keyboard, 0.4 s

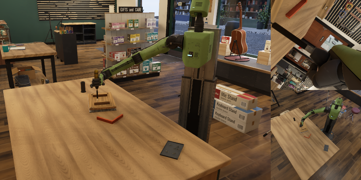R -333 549 1622, -85 3 -52, 52 2 -85, 0, tips 35 65 102, 20 39 66, 5 38 66, -10 35 60. Base. Camera 750, 0 34 94, 100 -1 0

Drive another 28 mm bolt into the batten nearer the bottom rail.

> f1
